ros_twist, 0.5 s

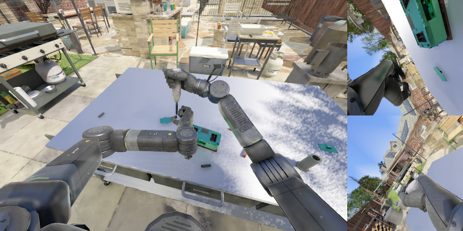R 529 176 355, -45 89 9, 89 45 3, 0, tips 36 63 103, 20 35 73, 5 33 73, -9 28 69, -21 27 69. L 536 118 157, 58 76 -29, -78 62 7, 3, tips 18 -34 106, 18 -60 108, 6 -44 74, -10 -40 66, -21 -39 59. Base. Head 14 42. Camera 106 20 598, 68 17 -71, 23 -97 -1

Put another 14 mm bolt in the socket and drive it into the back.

right_twist: {linear: {x: 0.007, y: 0.004, z: 0.030}, angular: {x: 0.00, y: 0.00, z: 0.00}}
right_gripper: {position: 0.000}
right_thumb: {thumb_x: 0.000, thumb_y: 0.000, thumb_z: 0.000}
right_index: {index_x: 0.000, index_y: 0.000, index_z: 0.000}
right_middle: {middle_x: 0.000, middle_y: 0.000, middle_z: 0.000}
right_ring: {ring_x: 0.000, ring_y: 0.000, ring_z: 0.000}
right_little: {little_x: 0.000, little_y: 0.000, little_z: 0.000}
left_twist: {linear: {x: -0.020, y: -0.015, z: -0.004}, angular: {x: 0.00, y: 0.00, z: 0.00}}
left_gripper: {position: 0.003}
left_thumb: {thumb_x: 0.000, thumb_y: 0.000, thumb_z: 0.000}
left_index: {index_x: 0.000, index_y: 0.000, index_z: 0.000}
left_middle: {middle_x: 0.000, middle_y: 0.000, middle_z: 0.000}
left_ring: {ring_x: 0.000, ring_y: 0.000, ring_z: 0.000}
left_little: {little_x: 0.000, little_y: 0.000, little_z: 0.000}
cmd_vel: {linear: {x: 0.000, y: 0.000}, angular: {z: 0.000}}
head: {pan: 0.00, tilt: 0.00}
